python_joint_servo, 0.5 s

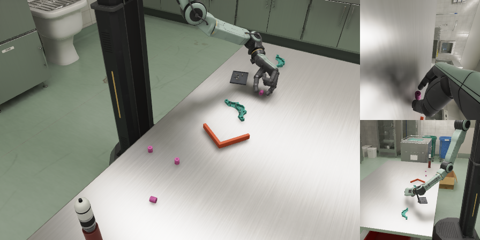R joints -37 16 51 -66 -78 44, 548 82 775, -5 -81 -58, 100 -8 2, 18, tips 19 30 148, 20 82 150, 8 53 89, -14 48 80. Torso joints 755. Base. Camera 694 -1130 1542, -33 71 -63, 91 41 -1
arm.servo_j([-0.644, 0.273, 0.897, -1.145, -1.367, 0.773])
arm.gripper.move(0.018)
arm.move_thumb(0.019, 0.030, 0.148)
arm.move_index(0.020, 0.082, 0.150)
arm.move_middle(0.008, 0.053, 0.089)
arm.move_ring(-0.014, 0.048, 0.080)
torso.move(0.755)
base.move(0.000, 0.000, 0.000)

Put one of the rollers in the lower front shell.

arm.servo_j([-0.644, 0.276, 0.887, -1.145, -1.361, 0.781])
arm.gripper.move(0.009)
arm.move_thumb(0.020, 0.037, 0.148)
arm.move_index(0.021, 0.074, 0.149)
arm.move_middle(0.008, 0.052, 0.087)
arm.move_ring(-0.014, 0.048, 0.077)
